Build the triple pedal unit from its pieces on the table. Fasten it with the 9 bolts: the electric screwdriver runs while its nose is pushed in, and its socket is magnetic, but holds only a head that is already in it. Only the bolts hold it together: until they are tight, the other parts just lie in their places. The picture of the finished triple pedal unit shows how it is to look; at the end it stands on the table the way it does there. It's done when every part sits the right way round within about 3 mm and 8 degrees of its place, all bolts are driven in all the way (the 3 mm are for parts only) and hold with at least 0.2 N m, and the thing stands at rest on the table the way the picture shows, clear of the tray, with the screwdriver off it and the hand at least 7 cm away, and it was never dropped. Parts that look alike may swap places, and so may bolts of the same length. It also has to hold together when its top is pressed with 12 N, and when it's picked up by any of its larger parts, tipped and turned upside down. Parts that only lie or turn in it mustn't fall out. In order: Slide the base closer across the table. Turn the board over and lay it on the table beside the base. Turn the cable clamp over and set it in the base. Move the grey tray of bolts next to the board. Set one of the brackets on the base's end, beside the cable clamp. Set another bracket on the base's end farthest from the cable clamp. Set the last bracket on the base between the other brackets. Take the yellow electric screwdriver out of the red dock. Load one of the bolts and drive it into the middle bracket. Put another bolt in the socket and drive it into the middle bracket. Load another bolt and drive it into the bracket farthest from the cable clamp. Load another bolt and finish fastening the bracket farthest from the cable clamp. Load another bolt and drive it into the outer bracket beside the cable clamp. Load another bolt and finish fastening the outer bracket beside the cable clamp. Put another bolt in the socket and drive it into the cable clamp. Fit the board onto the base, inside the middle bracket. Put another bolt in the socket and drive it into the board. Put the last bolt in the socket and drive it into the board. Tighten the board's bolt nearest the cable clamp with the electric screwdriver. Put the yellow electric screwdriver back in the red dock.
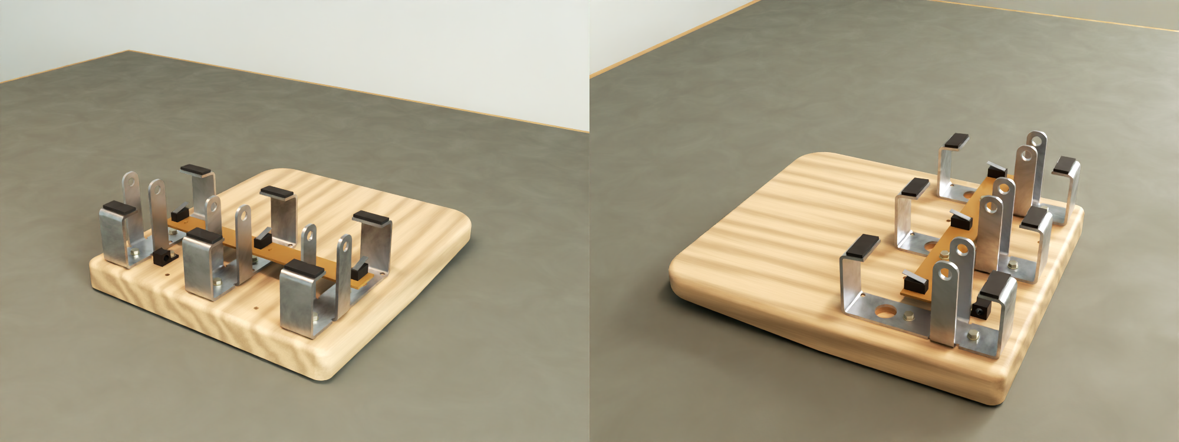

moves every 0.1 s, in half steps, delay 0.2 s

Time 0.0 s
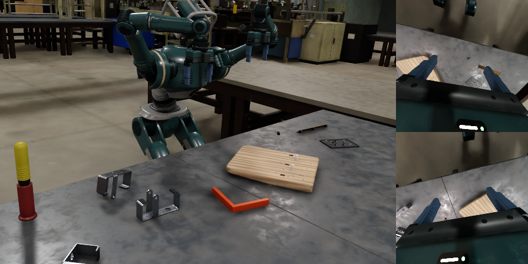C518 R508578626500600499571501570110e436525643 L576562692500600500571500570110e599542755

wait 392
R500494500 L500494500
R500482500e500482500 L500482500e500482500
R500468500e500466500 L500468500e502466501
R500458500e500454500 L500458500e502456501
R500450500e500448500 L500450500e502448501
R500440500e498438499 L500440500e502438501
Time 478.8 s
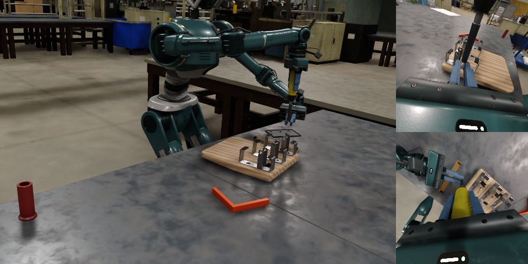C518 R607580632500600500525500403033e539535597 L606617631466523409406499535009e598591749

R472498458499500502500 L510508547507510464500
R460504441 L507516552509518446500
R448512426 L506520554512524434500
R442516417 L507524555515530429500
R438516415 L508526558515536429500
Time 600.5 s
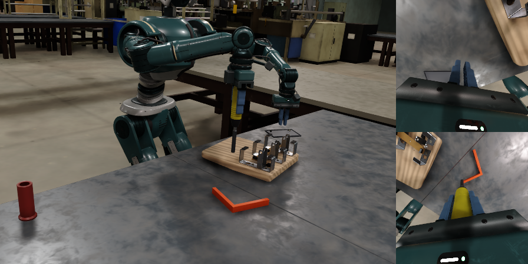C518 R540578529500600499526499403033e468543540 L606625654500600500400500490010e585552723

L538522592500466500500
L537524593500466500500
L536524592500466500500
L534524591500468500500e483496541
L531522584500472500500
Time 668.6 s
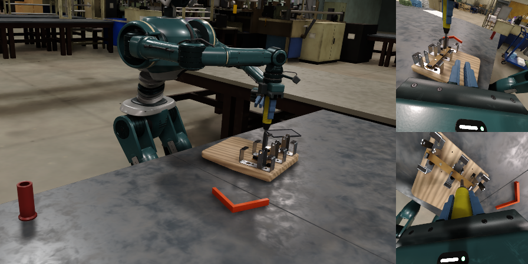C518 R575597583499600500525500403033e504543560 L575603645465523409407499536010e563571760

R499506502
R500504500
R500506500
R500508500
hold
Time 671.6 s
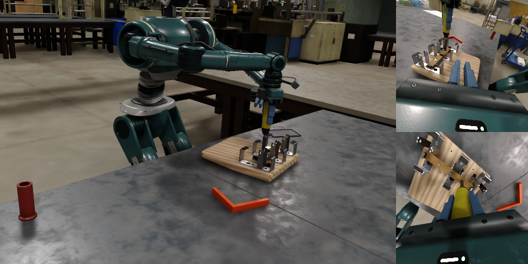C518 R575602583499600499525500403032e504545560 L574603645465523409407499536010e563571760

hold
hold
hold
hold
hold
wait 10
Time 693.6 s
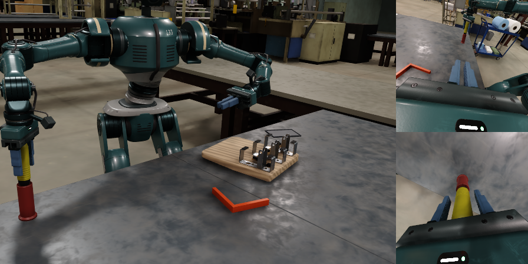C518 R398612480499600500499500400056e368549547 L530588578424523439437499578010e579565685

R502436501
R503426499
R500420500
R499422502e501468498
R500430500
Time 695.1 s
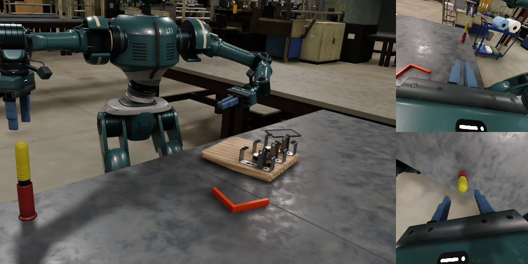C518 R398581480499600500499500400056e368538547 L530588578424523439437499578010e579564685

hold
hold
hold
hold
hold
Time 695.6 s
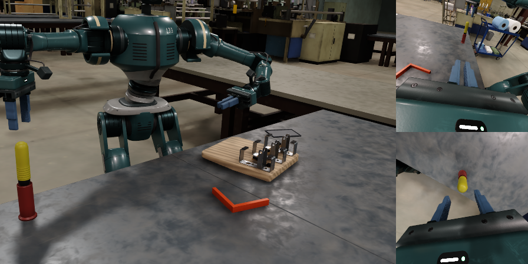C518 R398582480499600500499500400056e368538547 L530588578424523439437499578010e579564685

done
